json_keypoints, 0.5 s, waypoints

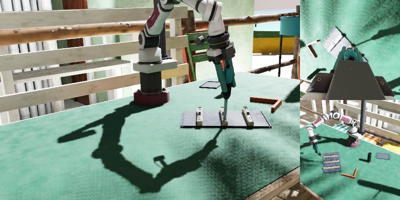R 515 -68 162, 4 27 -96, -10 -96 -27, 27. Camera 1165 -851 396, -78 56 -26, 60 80 -5
{"arm": {"points": [509.9, -100.6, 277.0, 517.3, -45.7, 168.0, 512.5, -90.5, 155.2]}}

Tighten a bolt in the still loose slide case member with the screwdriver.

{"arm": {"points": [515.0, -107.0, 273.6, 522.8, -63.3, 161.6, 520.6, -82.8, 155.7]}}
